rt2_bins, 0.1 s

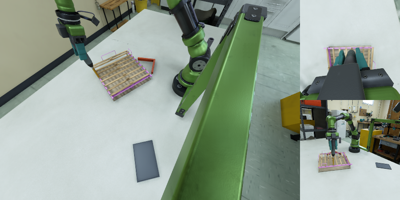R 485 249 222, 7 30 -95, 97 -26 -1, 34. Camera 12 444 528, 23 -41 -88, -87 -49 0

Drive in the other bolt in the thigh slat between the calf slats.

0 128 128 128 128 128 128 255
